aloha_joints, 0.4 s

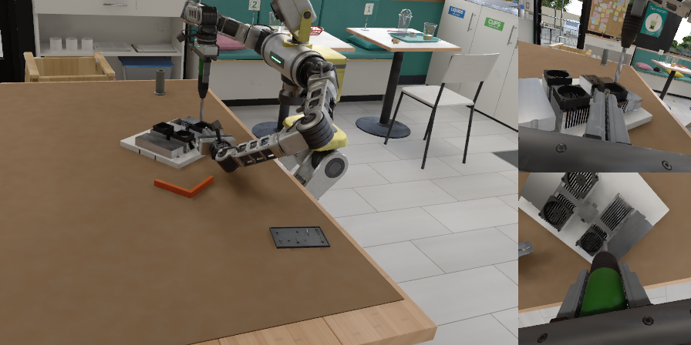R joints 106 30 -82 114 -71 99 -94, 346 -75 241, 1 0 -100, 0 -100 0, 37. L joints 69 61 -106 101 10 51 -131, 380 98 108, 0 -100 0, -100 0 0, 2. Torso joints 330. Base. Camera 946 1704 818, -39 -81 -44, -92 38 11
[1.202, 1.059, -1.842, 1.764, 0.166, 0.891, -2.287, 0.02, 1.845, 0.532, -1.426, 1.988, -1.244, 1.728, -1.641, 0.34, 0.330, 0.000, 0.000, 0.000]

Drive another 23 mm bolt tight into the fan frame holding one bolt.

[1.202, 1.059, -1.842, 1.763, 0.167, 0.892, -2.287, 0.04, 1.867, 0.489, -1.407, 1.937, -1.218, 1.747, -1.640, 0.00, 0.330, 0.000, 0.000, 0.000]
